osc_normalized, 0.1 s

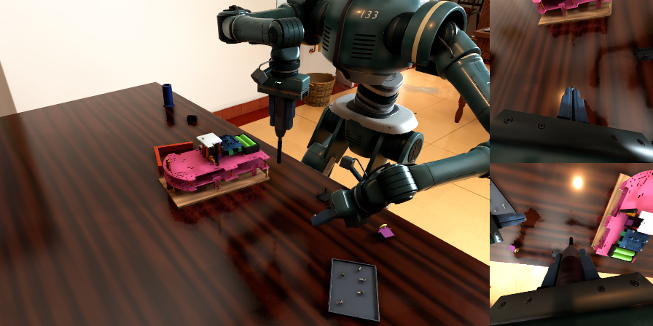R 435 77 244, 0 0 -100, 34 -94 0, 31. L 474 255 74, 23 -65 -72, -91 13 -40, 2. Base. Camera 1031 685 634, -53 -67 -51, -78 62 0

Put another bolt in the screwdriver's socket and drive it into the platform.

[0.000, 0.000, 0.000, 0.000, 0.000, 0.000, 1.00, -0.049, -0.136, 0.017, -0.183, 0.066, 0.092, 1.00, 0.000, 0.000, 0.000]
